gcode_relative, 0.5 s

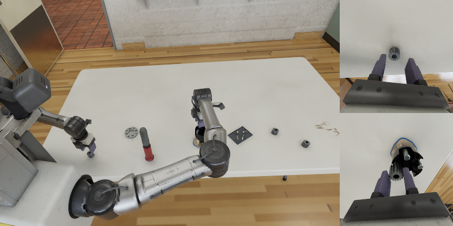R 546 -498 138, 0 0 -100, -89 -46 0, 32. L 353 63 71, 0 0 -100, -7 -100 0, 47. Base. Camera -167 -517 940, 68 17 -72, 18 -98 -6

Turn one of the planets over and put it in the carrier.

T1 G91 G1 X1.9 Y0.0 Z-18.8 A0.0 B0.0 C0.0 S20.2
